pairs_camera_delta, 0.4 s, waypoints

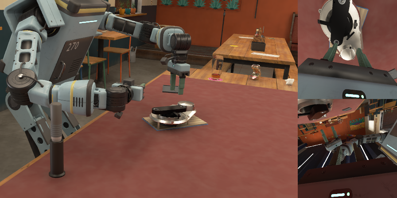R -45 -52 1353, 32 -25 91, -95 -15 29, 35. L 120 -41 1514, -6 95 29, -43 -29 85, 60. Base. Camera 532, 6 -96 -29

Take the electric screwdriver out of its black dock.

R: position x=-3 y=+0 z=-5 rotation rx=-1.4 ry=+0.0 rz=-0.4 grip=+25 | L: position x=+1 y=-2 z=+5 rotation rx=+0.1 ry=-1.2 rz=-0.4 grip=-38 | base forward=+0 left=+0 turn_left=+0.0
